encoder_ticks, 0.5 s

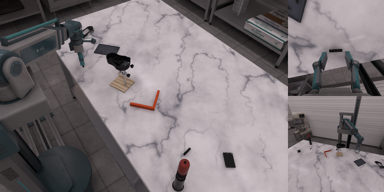R joints -38 73 23 23 1 -73 -128, 430 296 42, -1 1 -100, -25 -97 -1, 51. Torso joints 691. Base. Camera 136 -810 972, 36 54 -76, 83 -56 0
1620,2873,23,23,2056,1220,592,51,691,0,0,2048

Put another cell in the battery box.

1656,2855,39,39,2129,1173,531,49,691,0,0,2048
